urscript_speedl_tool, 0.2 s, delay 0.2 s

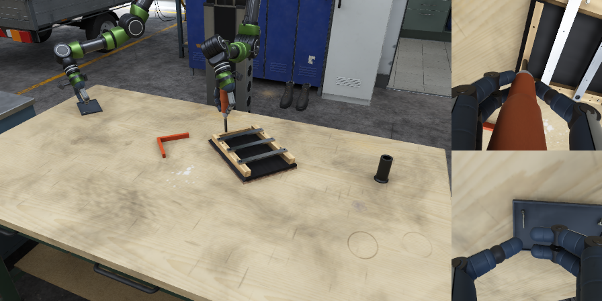R -650 717 1565, 14 99 5, -59 4 80, 8, tips 0 -13 130, 12 12 130, -12 11 131. L -4 619 1293, 1 100 1, 57 0 -82, 19, tips 0 15 144, 12 -21 146, -12 -19 146. Base. Camera 764, 0 53 85, 100 0 0

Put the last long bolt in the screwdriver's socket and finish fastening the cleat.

speedl(in_tool([0.015, 0.001, 0.057, -0.03, 0.00, 0.05]), a=5) # right
rq_move(239) # right
set_thumb([0.000, 0.000, 0.000]) # right
set_index([0.000, 0.000, 0.000]) # right
set_middle([0.000, 0.000, 0.000]) # right
speedl(in_tool([0.000, 0.000, 0.000, 0.00, 0.00, 0.00]), a=5) # left
rq_move(247) # left
set_thumb([0.000, 0.000, 0.000]) # left
set_index([0.000, 0.000, 0.000]) # left
set_middle([0.000, 0.000, 0.000]) # left
set_base([0.000, 0.000, 0.00])
